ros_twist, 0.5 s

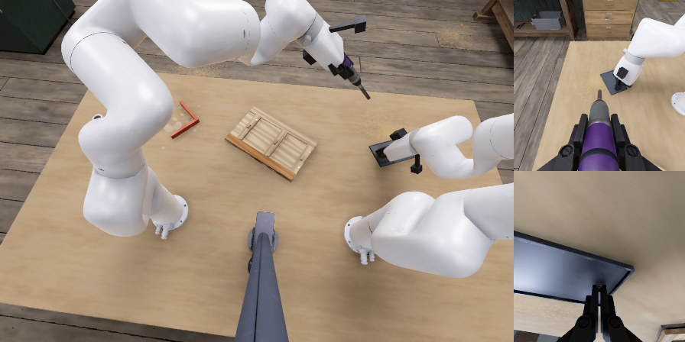R 376 -418 31, 24 24 -94, -69 72 0, 2. L 473 -180 311, 0 -78 -63, -100 0 0, 29. Camera -100 7 785, 41 5 -91, 12 -99 0

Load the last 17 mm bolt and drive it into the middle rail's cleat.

right_twist: {linear: {x: 0.003, y: 0.002, z: 0.043}, angular: {x: 0.00, y: 0.00, z: 0.06}}
right_gripper: {position: 0.000}
left_twist: {linear: {x: 0.000, y: 0.000, z: 0.000}, angular: {x: 0.00, y: 0.00, z: 0.00}}
left_gripper: {position: 0.000}
